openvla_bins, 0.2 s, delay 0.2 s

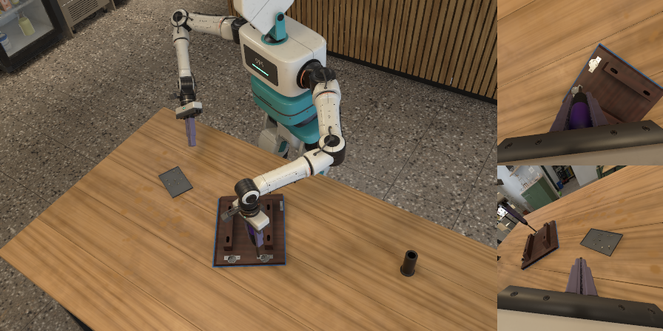R -238 -93 1992, 11 99 -11, -69 15 71, 2. L 23 248 1598, 11 66 74, -63 -53 57, 31. Base. Camera 1479, -10 -67 -74

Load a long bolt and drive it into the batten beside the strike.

136 117 130 103 103 138 0 128 128 129 128 128 128 47 128 128 128
